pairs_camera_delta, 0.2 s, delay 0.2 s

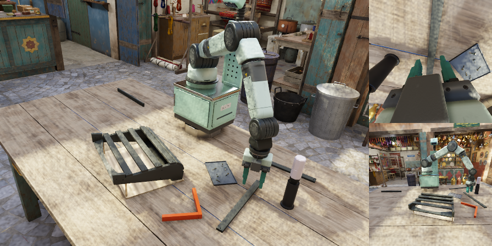R 249 214 1022, -5 89 46, -94 -20 29, 48. Camera 713, 5 -88 -47

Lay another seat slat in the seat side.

position x=+6 y=+15 z=+24 rotation rx=-0.8 ry=+14.0 rz=+7.3
